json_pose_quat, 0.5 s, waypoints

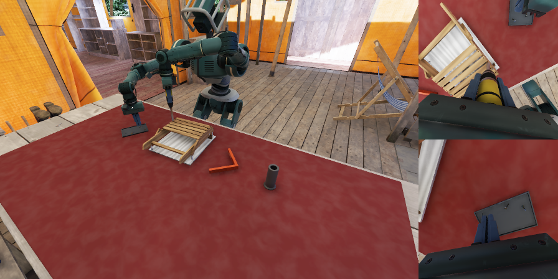R 545 -157 57, 0 13 -99, 77 -64 -8, 2. L 441 24 212, 1 -1 -100, -71 -71 0, 34. Base. Camera 1087 734 598, -67 -48 -57, -57 82 -2
{"right": {"position": [0.545, -0.157, 0.057], "rotation": [0.058, -0.905, -0.421, -0.026], "gripper": 0.002}, "left": {"position": [0.441, 0.024, 0.212], "rotation": [0.001, 0.924, -0.382, 0.006], "gripper": 0.034}, "base": [0.000, 0.000, 0.000]}

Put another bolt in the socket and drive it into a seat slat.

{"right": {"position": [0.538, -0.106, 0.075], "rotation": [0.212, -0.974, -0.083, -0.014], "gripper": 0.004}, "left": {"position": [0.441, 0.023, 0.207], "rotation": [0.002, 0.924, -0.382, 0.004], "gripper": 0.000}}
